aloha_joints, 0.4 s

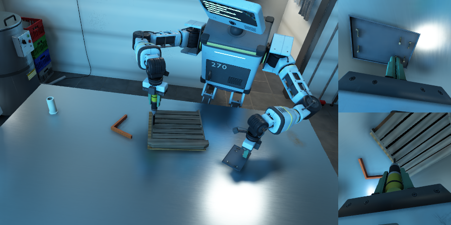R joints 125 44 -92 88 94 -93 44, 569 -271 191, 0 0 -100, 0 100 0, 32. L joints 92 39 -73 90 69 -90 124, 544 225 15, 0 0 -100, -97 25 0, 1. Torso joints 382. Base. Camera 1493 109 937, -74 -24 -63, -36 93 7
[1.607, 0.672, -1.276, 1.579, 1.212, -1.568, 2.170, 0.01, 2.183, 0.766, -1.598, 1.531, 1.648, -1.625, 0.764, 0.29, 0.382, 0.000, 0.000, 0.000]

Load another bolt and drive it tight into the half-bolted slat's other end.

[1.605, 0.672, -1.276, 1.578, 1.210, -1.566, 2.170, 0.02, 2.181, 0.770, -1.598, 1.538, 1.646, -1.624, 0.767, 0.13, 0.382, 0.000, 0.000, 0.000]
